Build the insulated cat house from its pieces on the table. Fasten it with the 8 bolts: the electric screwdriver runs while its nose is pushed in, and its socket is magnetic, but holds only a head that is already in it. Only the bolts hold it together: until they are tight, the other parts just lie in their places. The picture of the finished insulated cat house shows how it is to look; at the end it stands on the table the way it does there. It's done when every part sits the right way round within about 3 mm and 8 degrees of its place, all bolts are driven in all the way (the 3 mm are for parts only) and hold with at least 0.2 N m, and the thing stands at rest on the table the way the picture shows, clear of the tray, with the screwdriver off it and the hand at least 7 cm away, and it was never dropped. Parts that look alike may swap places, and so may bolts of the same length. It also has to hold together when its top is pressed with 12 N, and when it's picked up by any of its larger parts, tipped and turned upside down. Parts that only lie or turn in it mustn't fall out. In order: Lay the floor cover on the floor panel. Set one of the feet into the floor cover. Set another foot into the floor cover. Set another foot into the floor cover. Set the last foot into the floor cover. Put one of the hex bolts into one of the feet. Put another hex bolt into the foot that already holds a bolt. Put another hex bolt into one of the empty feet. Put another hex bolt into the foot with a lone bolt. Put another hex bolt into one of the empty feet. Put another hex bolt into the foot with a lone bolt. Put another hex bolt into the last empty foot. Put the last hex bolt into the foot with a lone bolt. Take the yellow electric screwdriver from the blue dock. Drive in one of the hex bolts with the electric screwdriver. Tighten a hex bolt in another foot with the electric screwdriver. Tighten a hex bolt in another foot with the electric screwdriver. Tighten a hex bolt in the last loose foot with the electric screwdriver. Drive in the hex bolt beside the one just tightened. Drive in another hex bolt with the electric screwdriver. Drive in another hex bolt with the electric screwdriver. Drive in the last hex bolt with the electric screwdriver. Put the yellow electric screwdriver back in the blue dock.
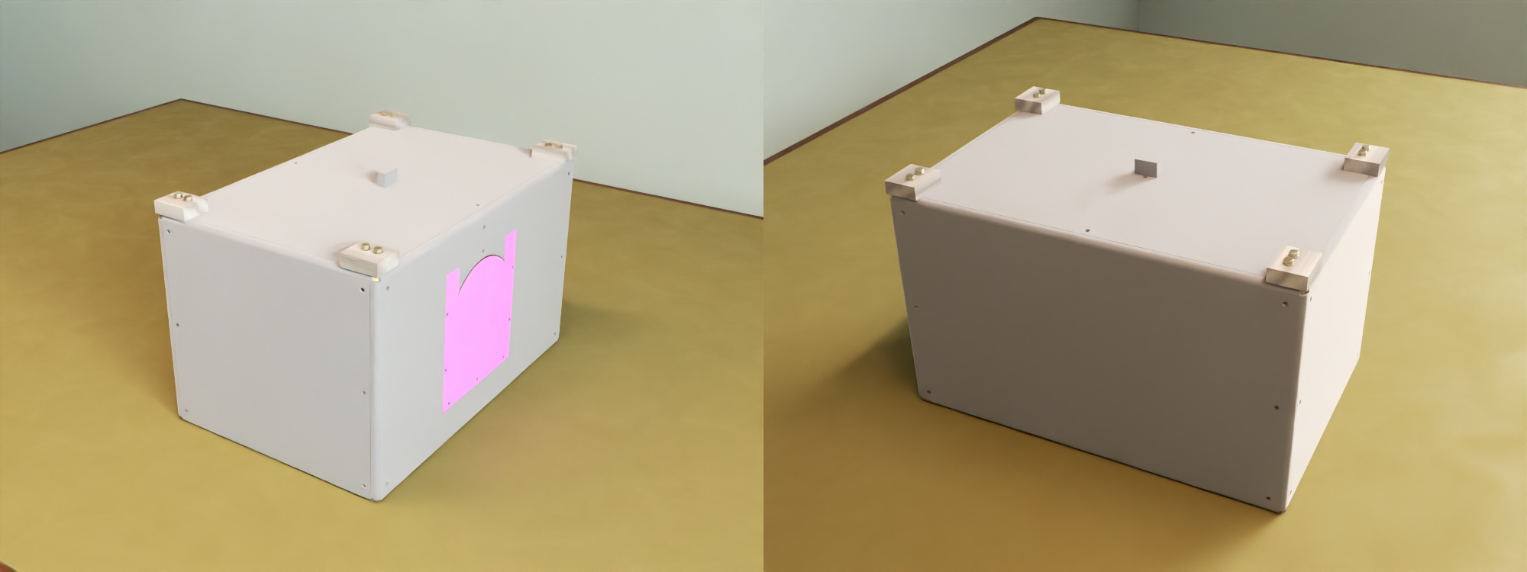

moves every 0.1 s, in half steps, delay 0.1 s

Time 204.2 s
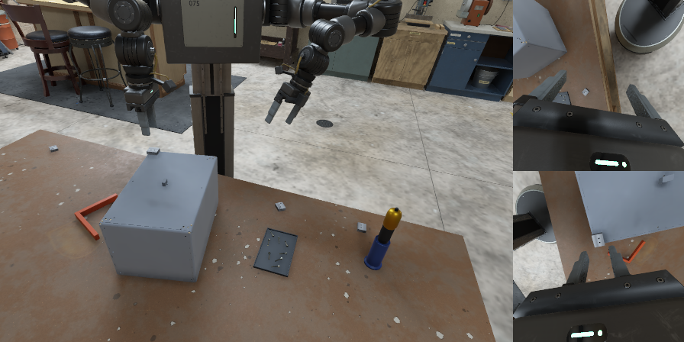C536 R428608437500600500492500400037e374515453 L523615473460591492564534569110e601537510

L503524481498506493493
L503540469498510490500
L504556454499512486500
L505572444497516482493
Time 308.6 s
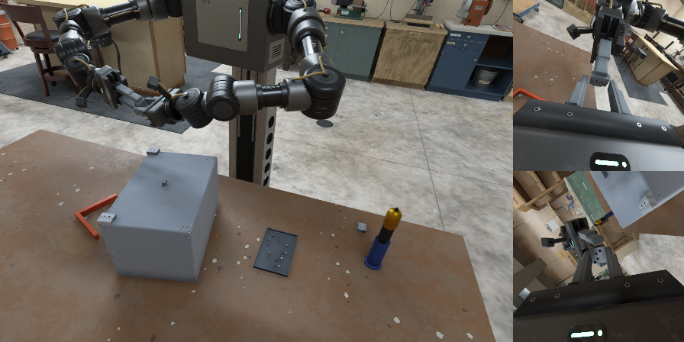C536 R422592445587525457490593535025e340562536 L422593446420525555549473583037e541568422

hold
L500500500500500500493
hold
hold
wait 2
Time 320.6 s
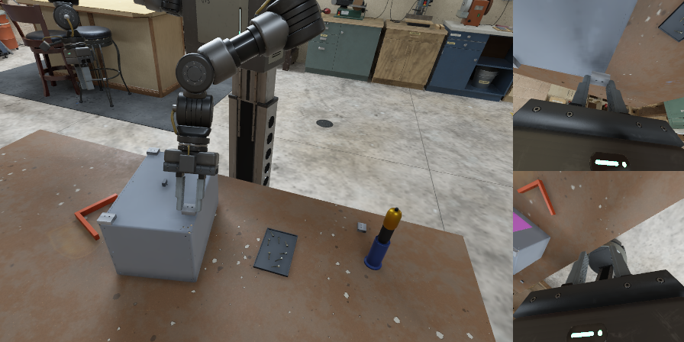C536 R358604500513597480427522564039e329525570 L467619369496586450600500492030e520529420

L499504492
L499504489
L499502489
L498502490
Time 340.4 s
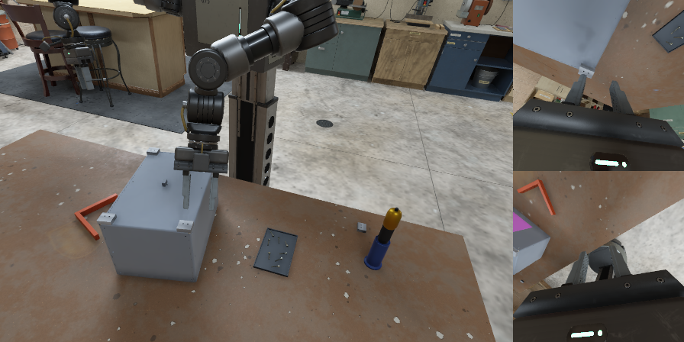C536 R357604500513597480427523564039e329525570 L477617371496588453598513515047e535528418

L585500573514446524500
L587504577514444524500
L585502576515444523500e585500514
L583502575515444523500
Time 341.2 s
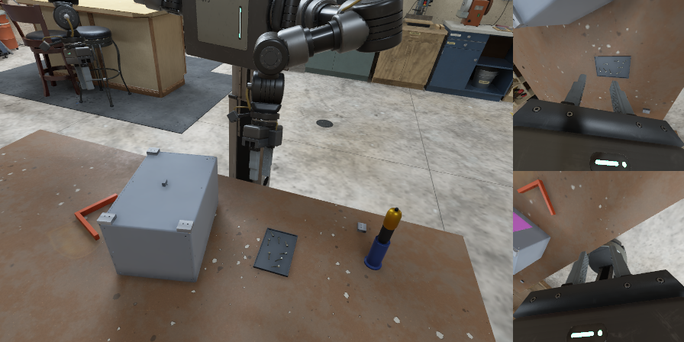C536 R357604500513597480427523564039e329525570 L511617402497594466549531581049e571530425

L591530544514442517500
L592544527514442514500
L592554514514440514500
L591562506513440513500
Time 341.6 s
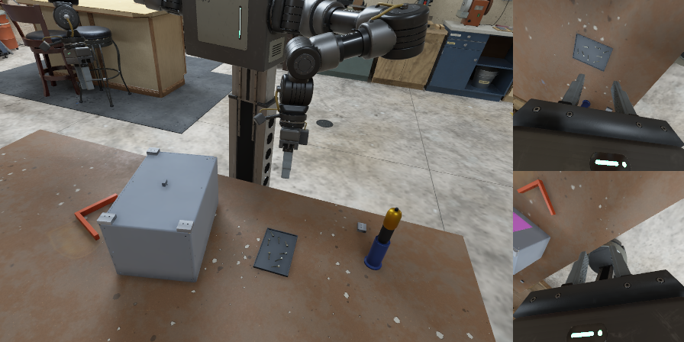C536 R358604500513597480427523564039e329525570 L529624409498597475508525596049e589536434

L592564502511440512500
L592564502512442510500
L592562502511442509503
L592562502511442509500
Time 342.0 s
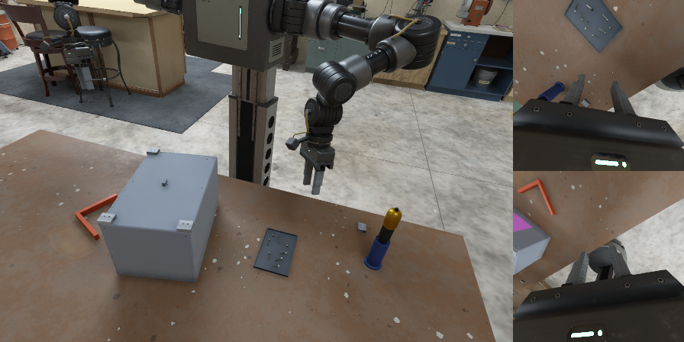C536 R358604500513597480427523564039e329525570 L548637410499599483465516592047e601542444

L594562500512440507500
L591562500511440506500
L590562502509440505500
L590562502510442503500
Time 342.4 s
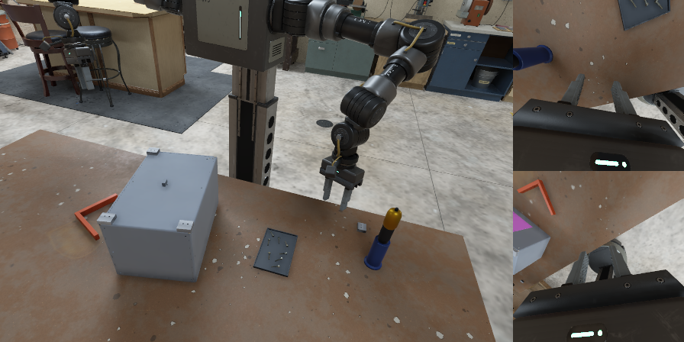C536 R358604500513597480427522564039e329525570 L568650410500600490429506570050e606545449

L591560503510442503500
L580554501509448502500
L568544502507458501500
L547532503506470499500
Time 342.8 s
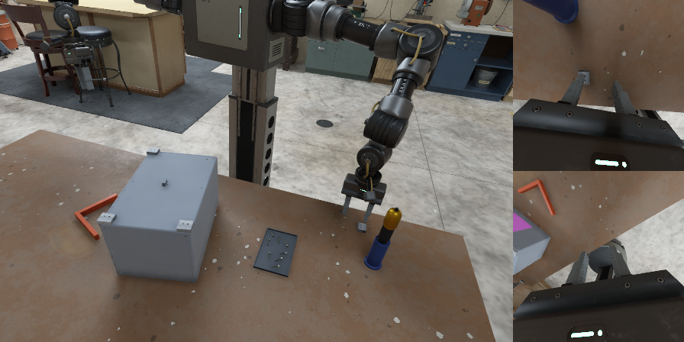C536 R358604500513597480427522564039e329525570 L585662410500600498407501537050e606549450

L530520502503480500500
L513510500501490498500
L506502499
hold
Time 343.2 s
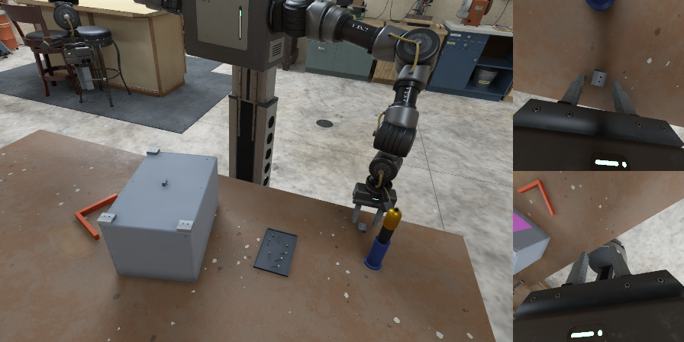C536 R358604500513597480427522564039e329525570 L591666411500600500403500525050e605550449

hold
hold
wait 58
L500500500500500500495
L499506502
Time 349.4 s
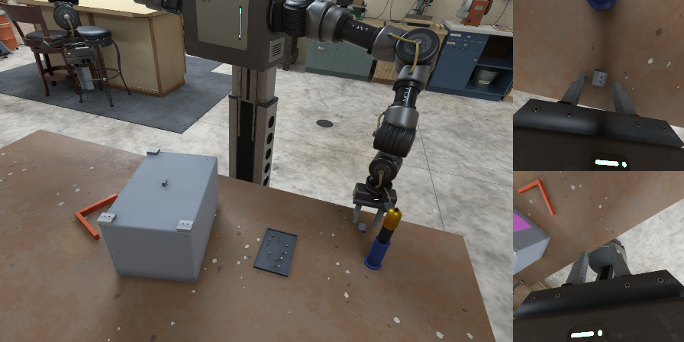C536 R358604500513597480427522564039e329525570 L591666411501600500403501526048e605550449

L499512504499502502493
L499522504499504502494
L499528504
L499524502500502500500
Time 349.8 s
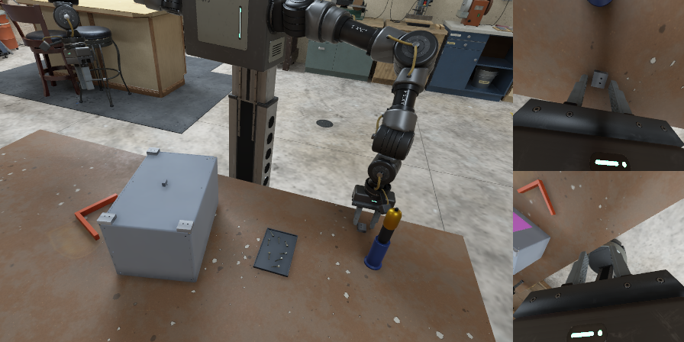C536 R358604500513597480427522564039e329525570 L591670411500600500404500527039e604552448

L499518502
hold
hold
hold
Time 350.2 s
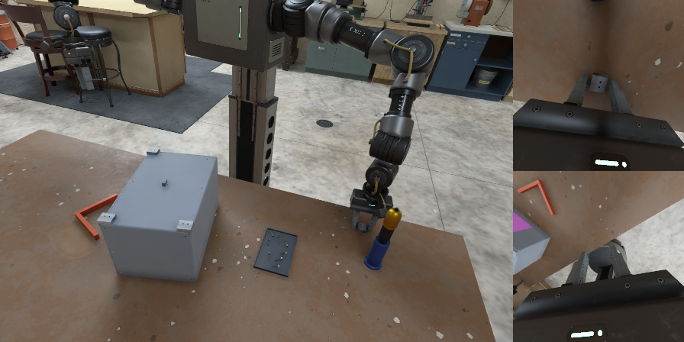C536 R358604500513597480427522564039e329525570 L590672412500600500404500528039e603553447

L500500500500500500493
hold
hold
L500500500500500500493
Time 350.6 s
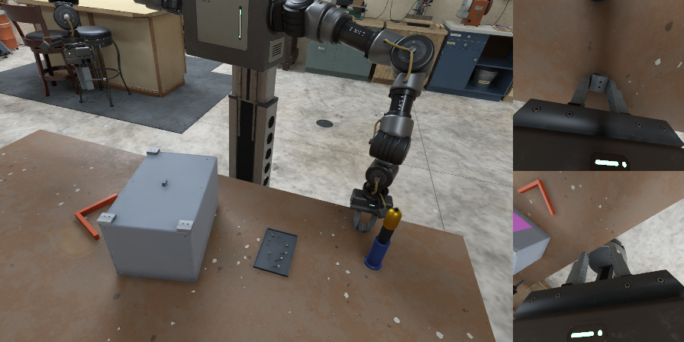C536 R358604500513597480427522564039e329525570 L590672411500600500404500528032e603553447

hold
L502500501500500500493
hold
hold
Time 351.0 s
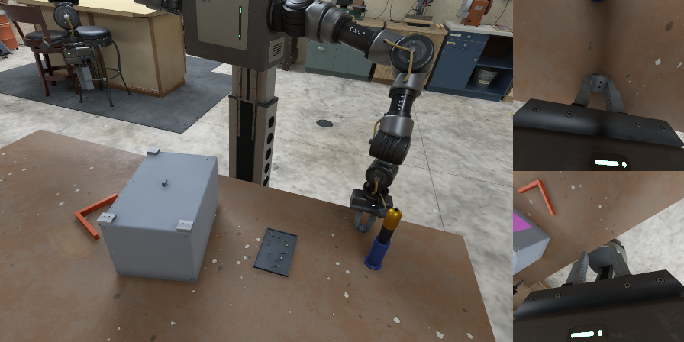C536 R358604500513597480427522564039e329525570 L591672412500600500404500528025e603553447

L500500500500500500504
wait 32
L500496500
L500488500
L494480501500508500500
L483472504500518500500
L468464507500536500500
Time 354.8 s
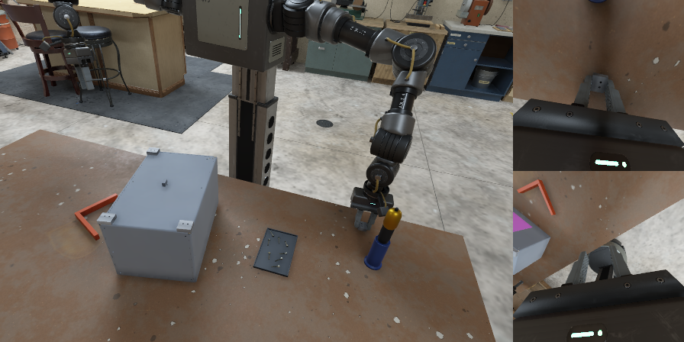C536 R358604500513597480427522564039e329525570 L590670412500600500405500531025e604551448

L451460509500554500500
L437460510500572500500
L426462514500586500500
L419464516500594500500
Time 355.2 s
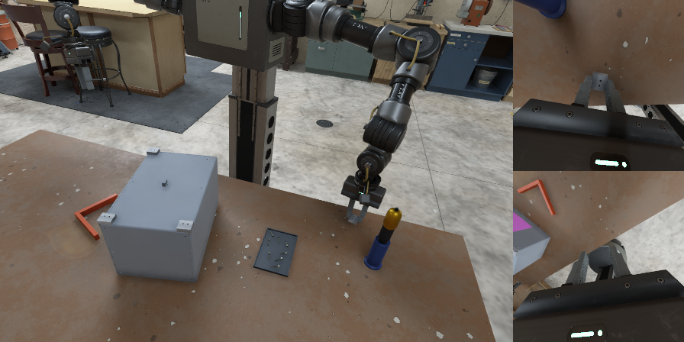C536 R358604500513597480427522564039e329525570 L579662414500600499426501568025e605548449

L415466518501596498500
L413466516501596498500e473490470
L415466515502596501500
L415466515502596501500
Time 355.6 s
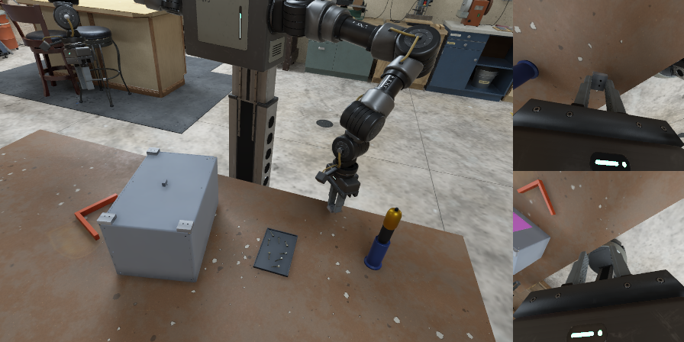C536 R358604500513597480427522564039e329525570 L562654417500600499486501599025e601547444

L413468516500598500500
L413468516500598500500e451488459
L416468516500596500500
L415466515500596500500
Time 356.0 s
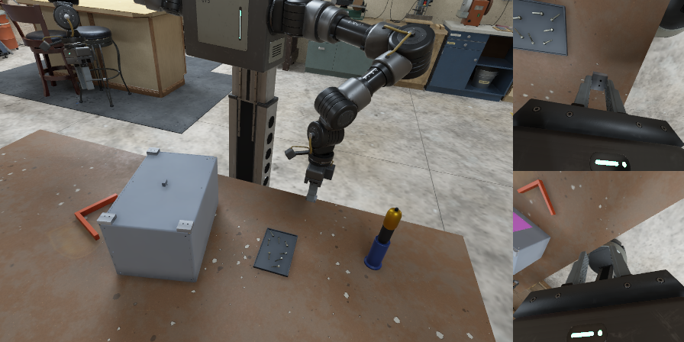C536 R358604500513597480427522564039e329525570 L544647420499600499554501584025e591544436

L416468516500596500500e436484458
L413466516500598500500
L416466516500596500500
L416466516500594500500
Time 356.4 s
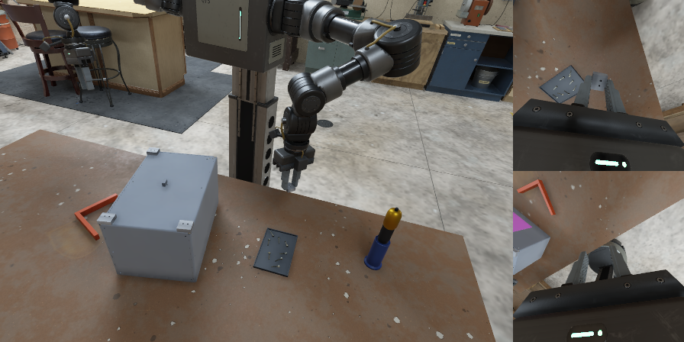C536 R358604500513597480427522564039e329525570 L526641423499600499595501530025e578541428

L417468519501596498500e419476466
Re500500500 L418468517500596500500
L416464516500598500500
L413464516502596501500
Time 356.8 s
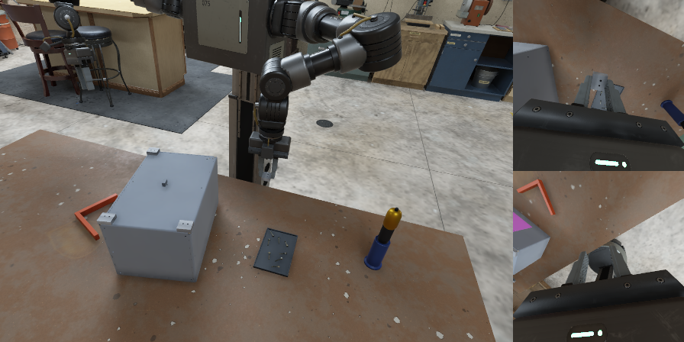C536 R358604500513597480427522564039e329525570 L509633427499600500592500462025e560535421

L418472517500596500500
L418468515500596500500
L416466516500594500500
L423468517500588500500
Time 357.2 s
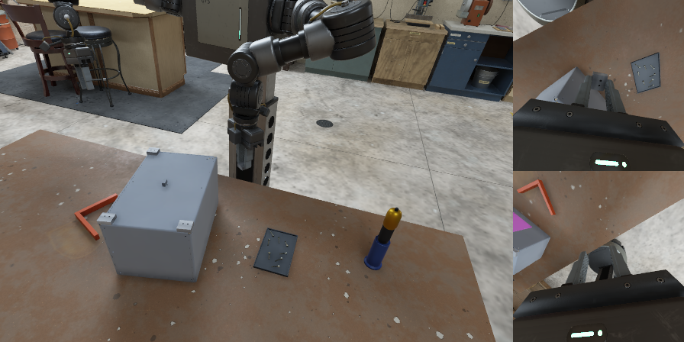C536 R358604500513597480427522564039e329525570 L492627430500600500547500412025e543530419

L434472513502576501500
L453478510502558501500e452476504
L466486506500540500500
L482492503499522502500
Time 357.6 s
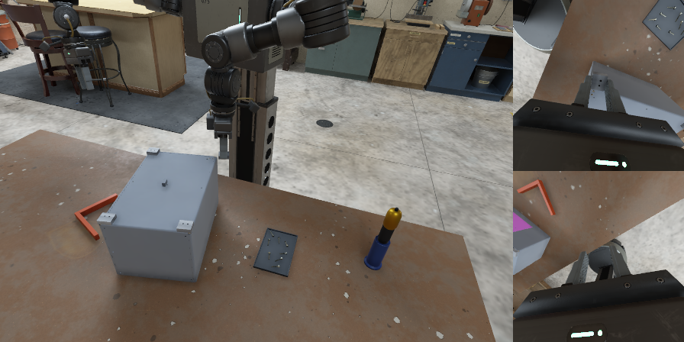C536 R357604500513597480427522564039e329525570 L479622433500600500499500400025e531526419

hold
L499500502500502500500
hold
L500500500
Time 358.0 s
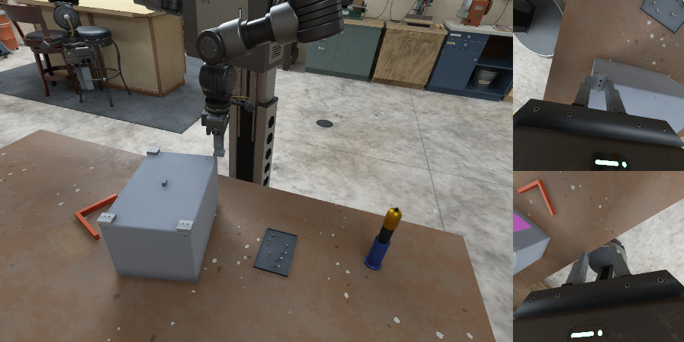C536 R358604500513597480427522564039e329525570 L477621433500600500492500400025e530525419

hold
hold
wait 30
L497500500
L494502501
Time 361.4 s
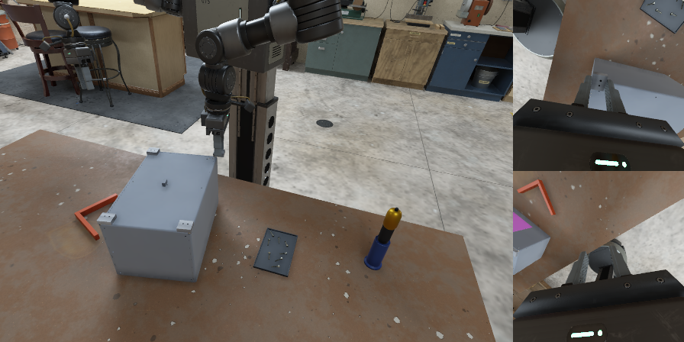C536 R358604500513597480427522564039e329525570 L477621433500600500492500400025e530525419

L492504501
L490506502
L490506502
L489504501
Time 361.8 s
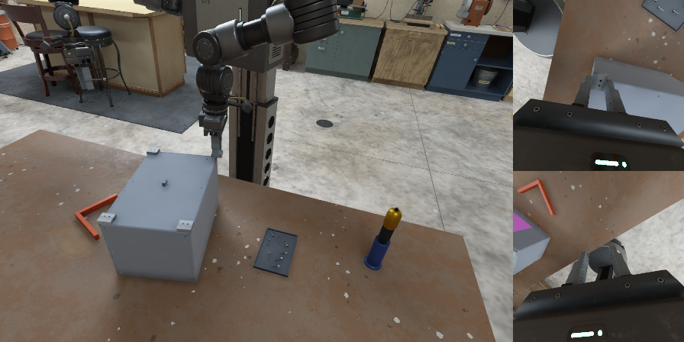C536 R357604500513597480427522564039e329525570 L475622433500600500492500400025e528526419

L489504501
L489506501
L490506502
L492506501
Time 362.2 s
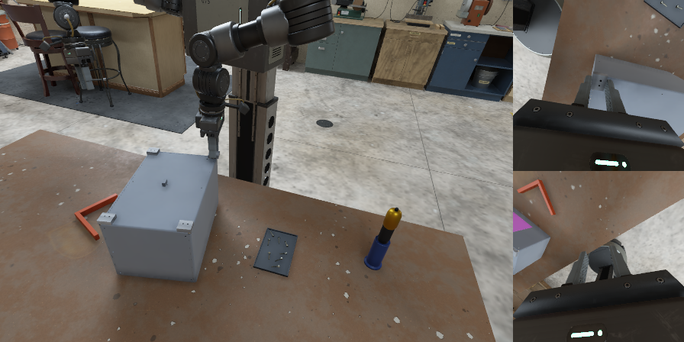C536 R357604500513597480427522564039e329525570 L473623434500600500492500400025e526527419

L494508501
hold
L500504500
L500500500
hold
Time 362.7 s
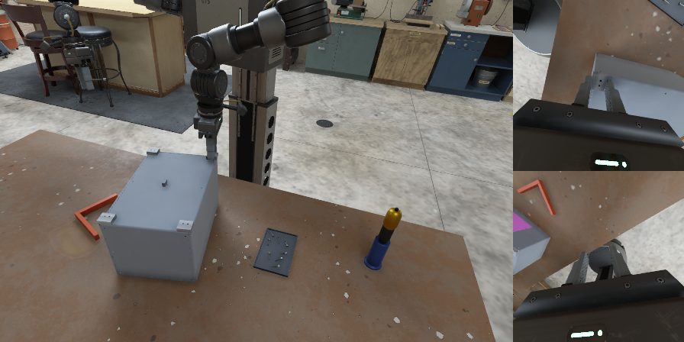C536 R358604500513597480427522564039e329525570 L472624434500600500492500400025e525528419

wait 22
L500502497
L501504498
hold
L502504501
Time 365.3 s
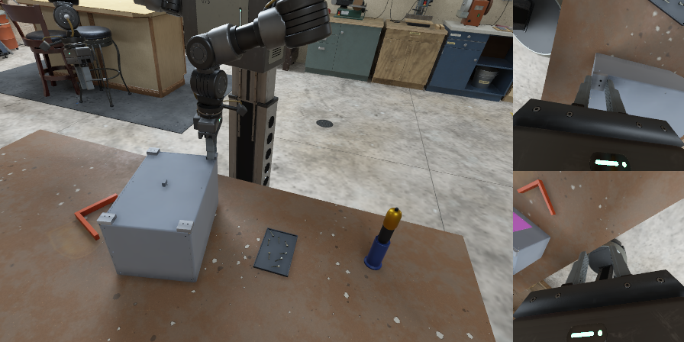C536 R357604500513597480427523564039e329525570 L472624433500600500492500400025e525528419

hold
L500504503
hold
L499504502
hold
L500504500
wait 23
L503502500
L504502501
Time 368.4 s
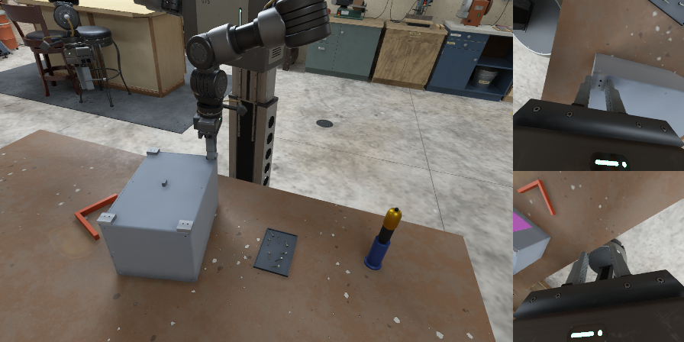C536 R358604500513597480427523564039e329525570 L472624434500600500492500400025e525528419

hold
L502502501
L500502503
L497504503
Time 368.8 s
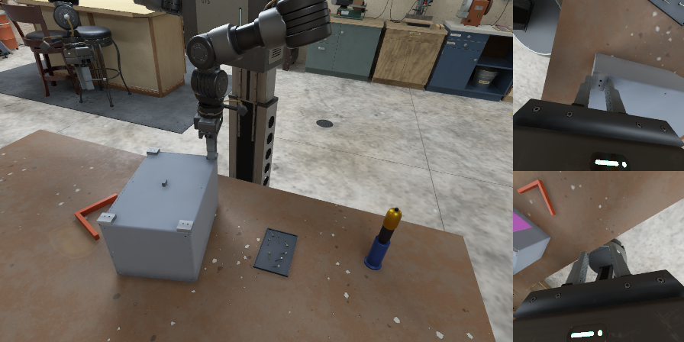C536 R358604500513597480427522564039e329525570 L472624434500600500492500400025e525528419

hold
L496504502
L496504499
hold
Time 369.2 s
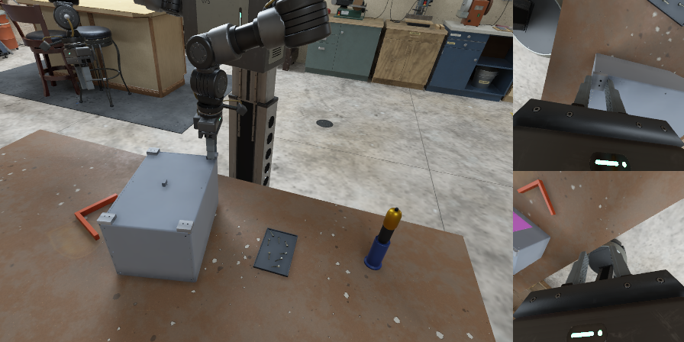C536 R358604500513597480427522564039e329525570 L472624434500600500492500400025e524528419

L497504497
L498504496
L501504496
hold
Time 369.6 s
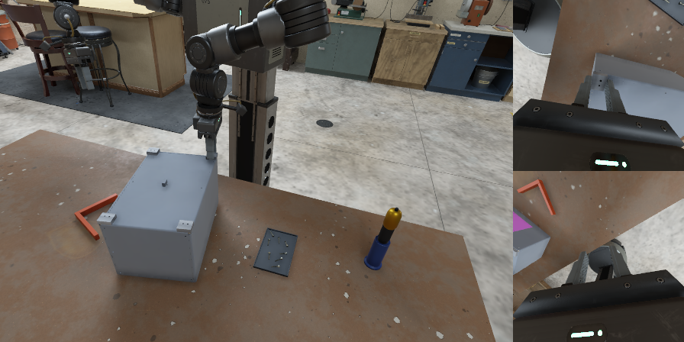C536 R358604500513597480427523564039e329525570 L472624433500600500492500400025e525528419

L504502498
L506502499
hold
L504502501
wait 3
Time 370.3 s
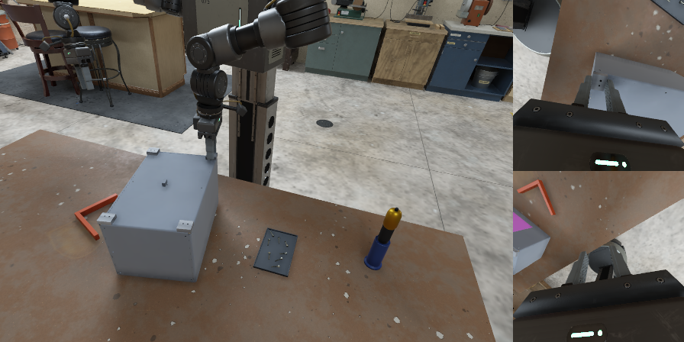C536 R357604500513597480427523564039e329525570 L472624434499600500492500400025e525528419

hold
hold
hold
hold
hold
hold
L503502500
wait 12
L504502501
L507504501
L506504502
L505504504
hold
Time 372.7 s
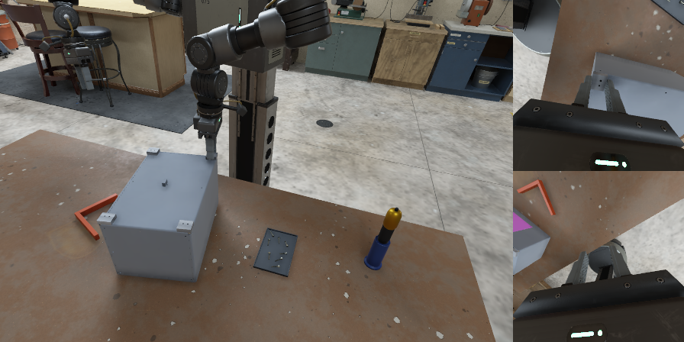C536 R357604500513597480427523564039e329525570 L472624434499600500492500400025e525528419

L502504504
L500504503
hold
L499504502
